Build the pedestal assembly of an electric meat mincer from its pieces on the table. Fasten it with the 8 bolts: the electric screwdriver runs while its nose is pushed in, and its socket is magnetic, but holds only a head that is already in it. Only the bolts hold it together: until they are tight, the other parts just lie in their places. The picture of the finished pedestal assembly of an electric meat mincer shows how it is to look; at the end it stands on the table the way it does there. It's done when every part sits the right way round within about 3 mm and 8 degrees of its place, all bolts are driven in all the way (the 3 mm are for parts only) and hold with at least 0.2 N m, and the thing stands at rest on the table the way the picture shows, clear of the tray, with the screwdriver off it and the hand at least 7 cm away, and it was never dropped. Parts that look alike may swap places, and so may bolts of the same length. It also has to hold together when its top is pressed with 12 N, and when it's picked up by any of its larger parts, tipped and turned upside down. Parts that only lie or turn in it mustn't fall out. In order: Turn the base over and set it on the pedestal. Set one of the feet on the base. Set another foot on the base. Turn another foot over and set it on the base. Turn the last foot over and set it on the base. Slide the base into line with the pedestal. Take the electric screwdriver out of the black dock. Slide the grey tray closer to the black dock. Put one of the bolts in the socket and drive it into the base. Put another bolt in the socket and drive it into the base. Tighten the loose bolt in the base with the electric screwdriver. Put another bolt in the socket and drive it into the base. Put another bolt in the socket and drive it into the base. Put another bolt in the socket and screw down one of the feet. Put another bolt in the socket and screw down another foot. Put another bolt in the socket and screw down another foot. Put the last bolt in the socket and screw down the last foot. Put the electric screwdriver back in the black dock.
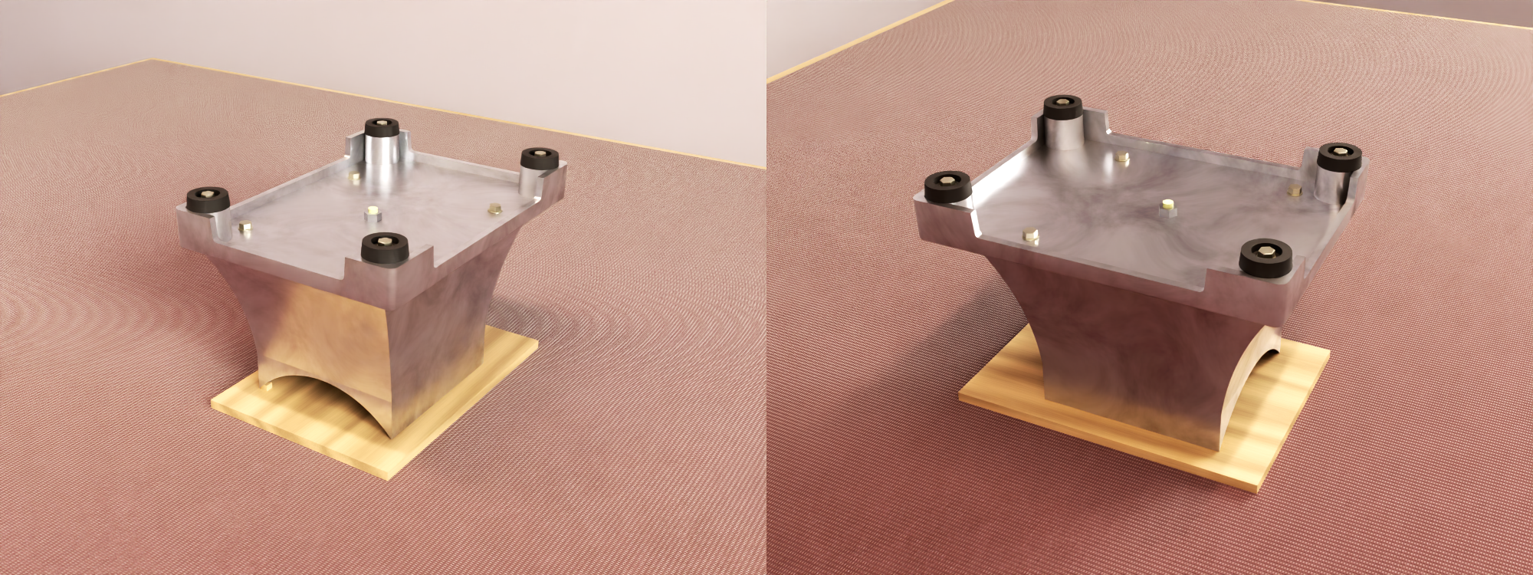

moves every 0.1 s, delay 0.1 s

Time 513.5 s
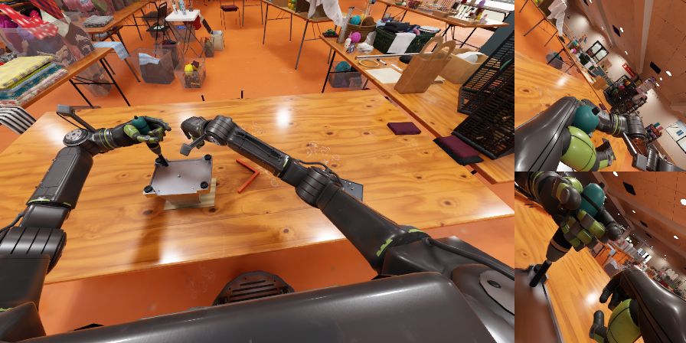C552 R439608371469591528432458560004t517533607i518561608m506543574r490540566l479539560e538592311 L430580349593501463463502407020t515478625i515429625m506456574r490463571l479467568e389589271 E492552

hold
hold
hold
hold
hold
Lm500500498
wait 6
Lt501499501r499495488
hold
Ll499493483
Lt500499500
hold
Lt500499499l500493483
Lr500494489
hold
Lt499500500
hold
hold
hold
hold
Lr499494489
hold
hold
hold
Lt500501500
hold
hold
hold
hold
Lt500499499r499494489
Ll500492483
Lt500499500
hold
hold
R502499500
R507500503499501500500 L500500499
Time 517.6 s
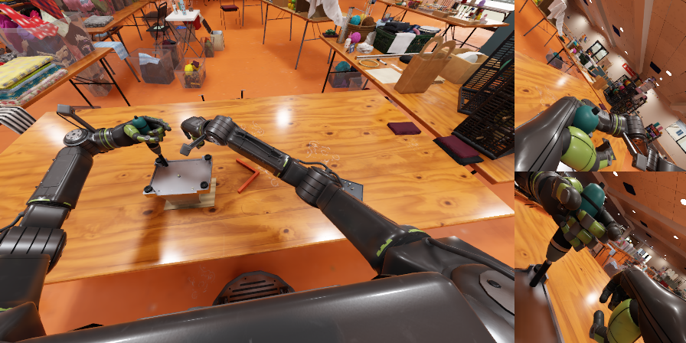C552 R439608371469591528432458560004t517533607i518561608m506543574r490540566l479539560e538592311 L430580349593501463463502407020t515477624i515429625m506456574r491463571l479467568e389589271 E492552

R514500507498502499500 L500497499l500493483
R523501513498503497500 L500495500
R530501518497504496500 L500493500
R537501521496505496500 L501488499
R542501522496506496500 L501482498
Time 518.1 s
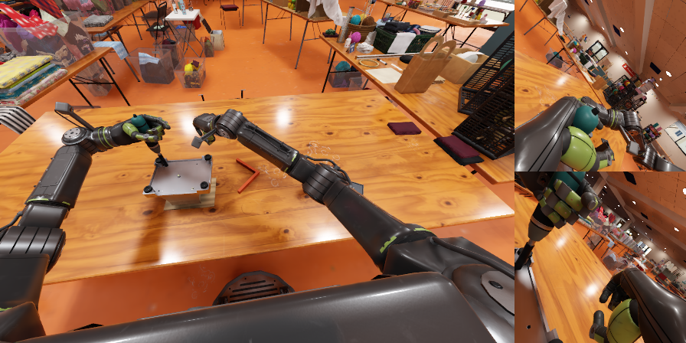C552 R450609378474593526434464565004t517533607i518561608m506543574r490540566l479539560e543591312 L430579349593499463463501407020t515478624i515429625m506456574r490463571l478467568e389589270 E492552

R543500520496506496500e520490507 L504476497502500501500t501500500
R544500520496505495500 L507473495503501501500
R545501518496503495500 L515473490507503501500
R546503514495502496500 L524475484512505501500l500493483e499498501
R547504510495501497500 L530477481515507500500
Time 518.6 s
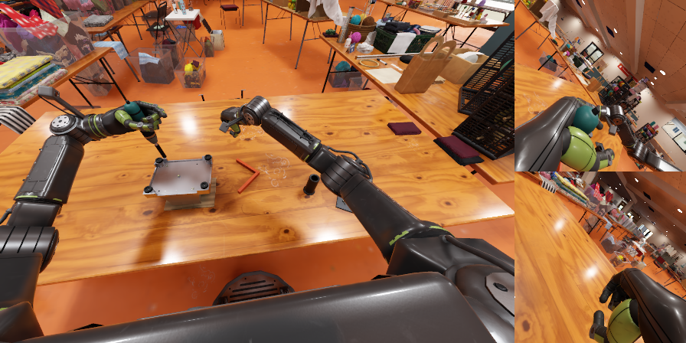C552 R474610389484597520437475573004t517533607i518561608m506543574r490540566l479539560e554587315 L434567346592502460460509409020t515478624i515429625m506456574r490463571l478467568e387587270 E492552

R548505507495500497500 L532478479516507500500
R548506503495498497500 L533482477517507500500
R548506501496497498500 L535486476517508501500m501499499
R546508498496496498500 L536493476517507501500
R547510497496495498500 L537499475517507501500t499500500
